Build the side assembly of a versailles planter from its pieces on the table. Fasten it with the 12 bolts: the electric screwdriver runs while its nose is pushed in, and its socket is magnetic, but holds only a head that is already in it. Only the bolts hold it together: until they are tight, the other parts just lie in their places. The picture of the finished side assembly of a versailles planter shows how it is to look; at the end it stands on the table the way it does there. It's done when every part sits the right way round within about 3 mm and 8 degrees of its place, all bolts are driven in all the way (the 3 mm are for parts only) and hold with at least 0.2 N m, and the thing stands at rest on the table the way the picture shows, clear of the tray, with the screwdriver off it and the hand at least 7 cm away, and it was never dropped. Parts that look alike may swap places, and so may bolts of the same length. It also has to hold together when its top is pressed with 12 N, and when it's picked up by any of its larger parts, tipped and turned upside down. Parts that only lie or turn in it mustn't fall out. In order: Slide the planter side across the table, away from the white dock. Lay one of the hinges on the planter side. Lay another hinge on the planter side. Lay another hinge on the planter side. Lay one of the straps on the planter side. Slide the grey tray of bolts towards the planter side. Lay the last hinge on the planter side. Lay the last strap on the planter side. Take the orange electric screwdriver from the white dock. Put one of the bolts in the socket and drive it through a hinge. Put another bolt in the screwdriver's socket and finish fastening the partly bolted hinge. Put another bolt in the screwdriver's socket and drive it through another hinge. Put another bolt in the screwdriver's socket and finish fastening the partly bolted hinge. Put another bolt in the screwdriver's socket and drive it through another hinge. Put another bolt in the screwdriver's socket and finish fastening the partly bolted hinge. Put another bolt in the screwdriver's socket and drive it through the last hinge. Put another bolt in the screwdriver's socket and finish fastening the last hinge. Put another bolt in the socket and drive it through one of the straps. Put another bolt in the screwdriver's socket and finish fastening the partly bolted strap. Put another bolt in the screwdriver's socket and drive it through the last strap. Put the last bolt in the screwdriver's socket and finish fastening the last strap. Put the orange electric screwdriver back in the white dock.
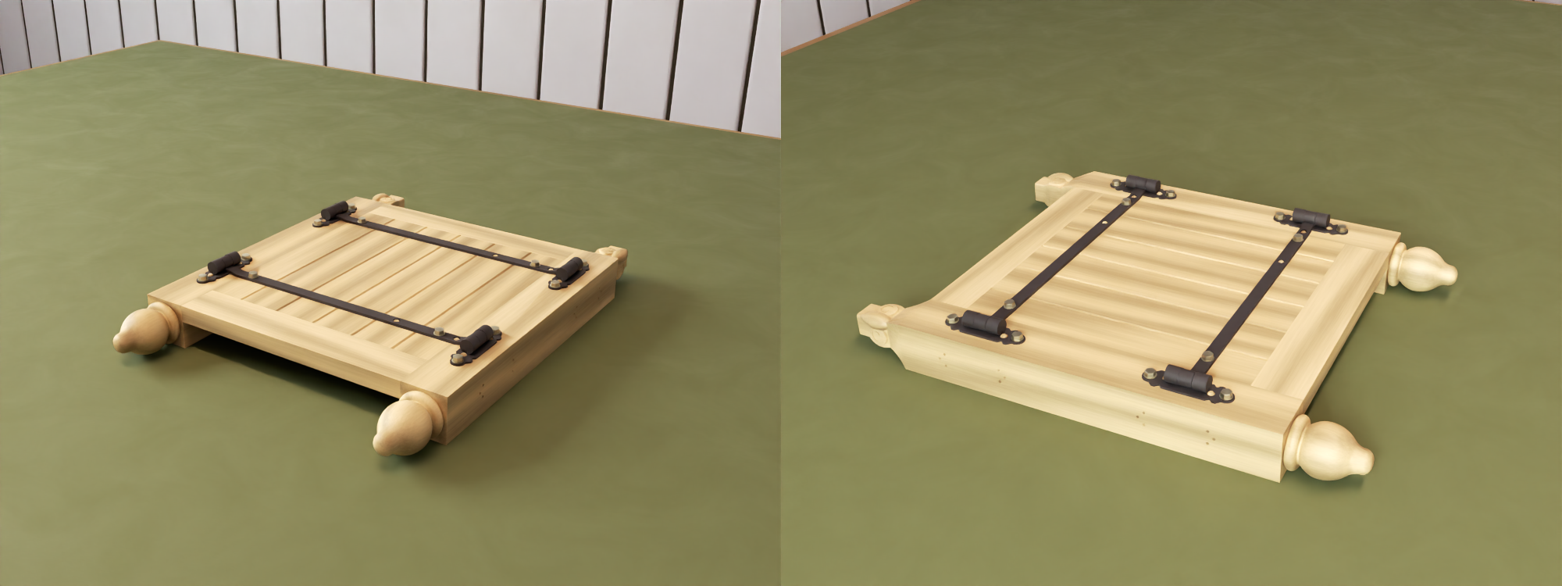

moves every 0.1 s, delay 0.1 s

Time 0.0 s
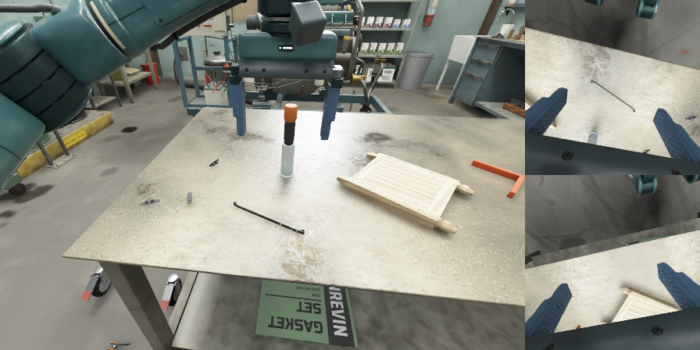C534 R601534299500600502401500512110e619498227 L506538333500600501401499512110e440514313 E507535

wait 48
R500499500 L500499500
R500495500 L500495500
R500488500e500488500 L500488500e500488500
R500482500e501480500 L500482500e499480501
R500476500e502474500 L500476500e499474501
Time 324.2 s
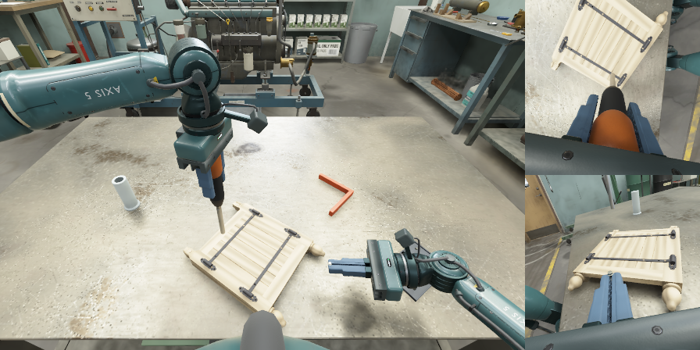C541 R535625319405524518518499598002e610594239 L475580335499600499472499404037e409532306 E500541

R500500500 L548502488500524500500
L547502488500524499500
L547502488500524499500
L547501488500524499500
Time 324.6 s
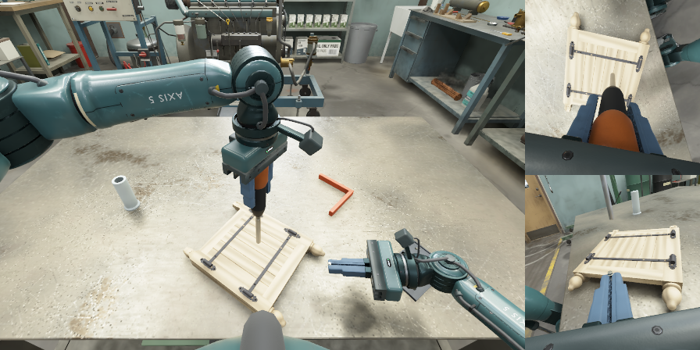C541 R535625319405524518518500598002e610594238 L498581329499600499436499423037e426533311 E500541

L547502488500523500500
L547502488500523500500
L545502488501523499500
L541501489501521499500
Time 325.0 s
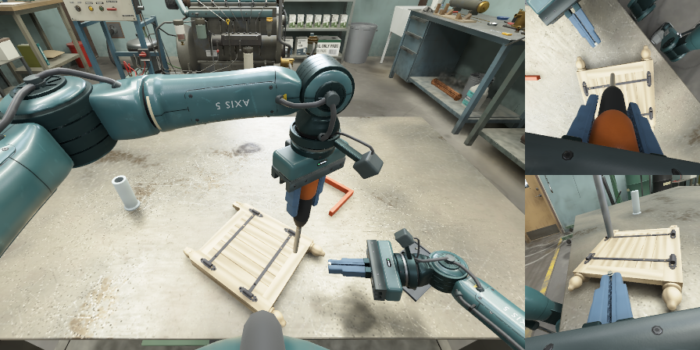C541 R535625319405524518518500598002e610594238 L519582323498600499413498450037e445533312 E500541

L532501491500516499500
L522500494500511500500
L511500498
L503499499500502500500
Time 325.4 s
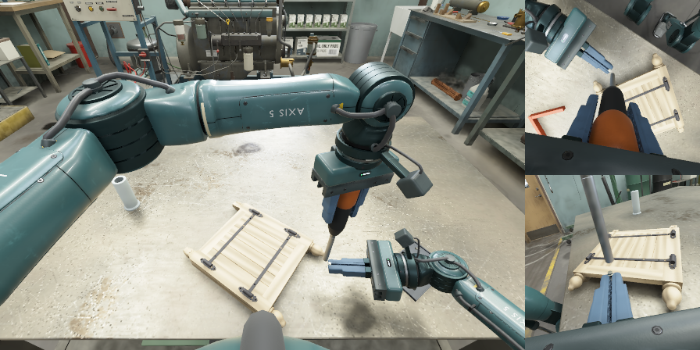C541 R535625319405524518518500598002e610594239 L533583319499600500404499473037e458533311 E500541

L500499500
hold
hold
hold
hold
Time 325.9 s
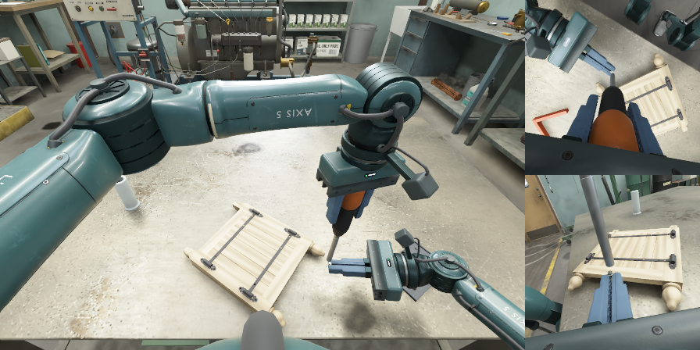C541 R535625319405524518518500598002e610594238 L534583319499600500403499475037e459533310 E500541

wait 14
L500500500500502500500
R499499500 L501501499500506500500
R498499501 L501502499500508500500
R499498501 L501502499500509500500
L501501499500507500500
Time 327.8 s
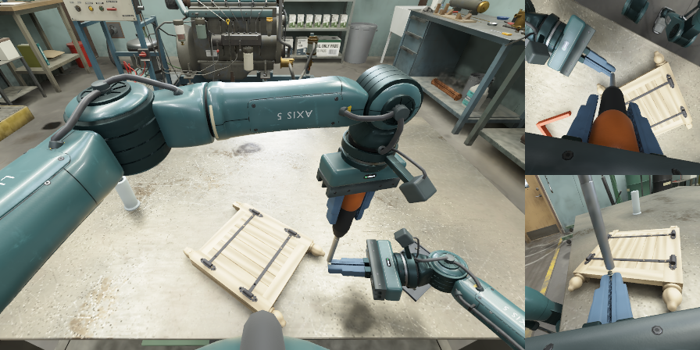C541 R534624319405524518518500598002e610594239 L534584319499600500402499482037e460534310 E500541

R500499500 L500500499500504500500
L500499500
hold
hold
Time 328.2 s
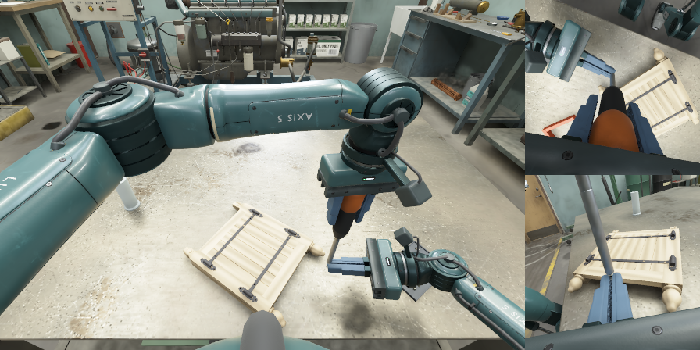C541 R534624319405524518518500598002e610594239 L535585319499600500401499489037e460534310 E500541

hold
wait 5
R500498500
R500497500
R500497500
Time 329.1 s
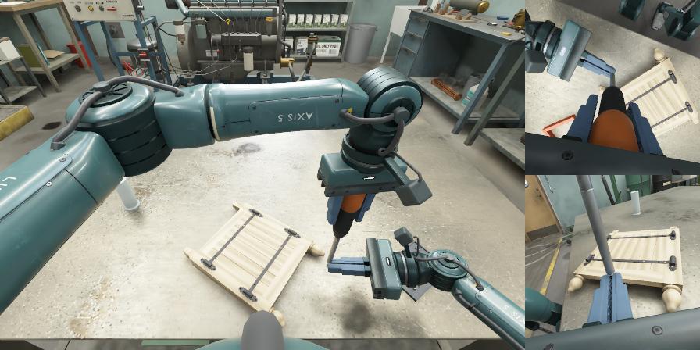C541 R534624319405525518518500598002e610594239 L535584319499600500401499488037e460534310 E500541

L500500500500496500500
R500498501 L500500499500482500500
L499500499500469500500
L499501499500463500500
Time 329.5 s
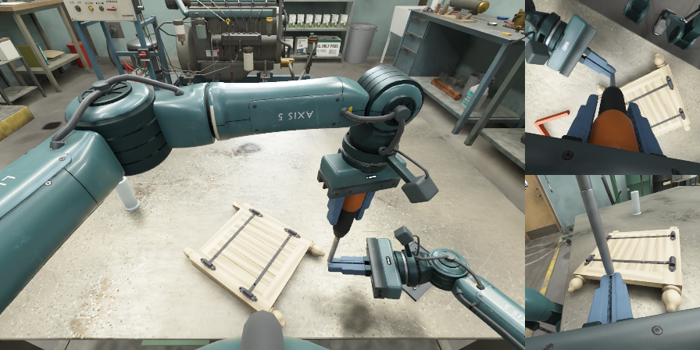C541 R534623319405525518518500598002e611593239 L534584319499600500404499471037e460534310 E500541

L499500500500462500500
L499500500500461500500
L499500500500461500500
L500500499500461500500
